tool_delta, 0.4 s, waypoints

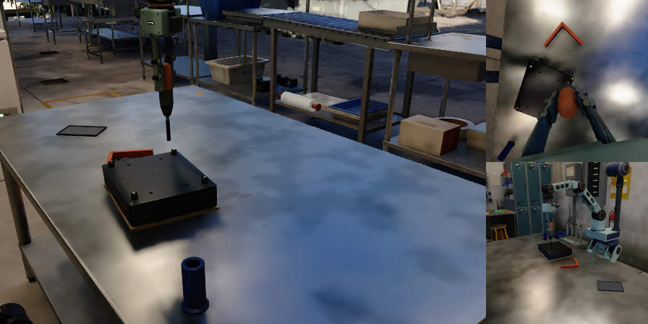R -207 265 1192, -3 100 2, 39 -1 92, 36. Base. Camera 532, 0 38 92, 100 1 0

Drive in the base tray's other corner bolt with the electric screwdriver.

R508527504499500500491 B500500500
